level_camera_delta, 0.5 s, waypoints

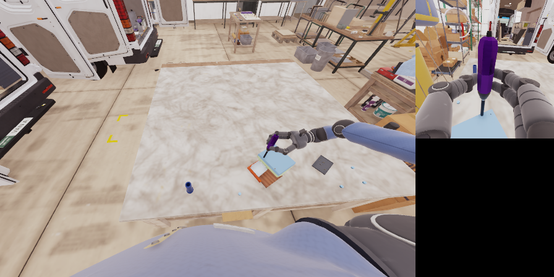R 351 626 452, -97 23 -9, -10 0 100, 23, tips 0 -23 176, 15 22 177, -15 23 177. Base. Head -4 51. Camera 956, 0 78 62, 100 1 0

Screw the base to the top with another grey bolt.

R500505500500500500485t500528487i500478492m500478492
